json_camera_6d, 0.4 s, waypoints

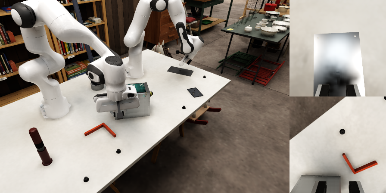R -126 83 941, -1 81 59, -98 11 -18, 32. L 328 -290 1735, -43 58 69, 47 -51 72, 24. Camera 847, 0 -81 -58
{"right": {"position": [-0.126, 0.083, 0.941], "rotation": [0.208, 0.578, -0.789, -0.978, 0.113, -0.175], "gripper": 0.032}, "left": {"position": [0.328, -0.290, 1.735], "rotation": [-0.768, -0.637, 0.057, 0.474, -0.507, 0.720], "gripper": 0.024}}

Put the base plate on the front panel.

{"right": {"position": [-0.133, 0.194, 0.990], "rotation": [-0.260, 0.566, -0.783, -0.966, -0.153, 0.210], "gripper": 0.032}, "left": {"position": [0.328, -0.279, 1.744], "rotation": [-0.792, -0.610, 0.033, 0.435, -0.525, 0.732], "gripper": 0.024}}
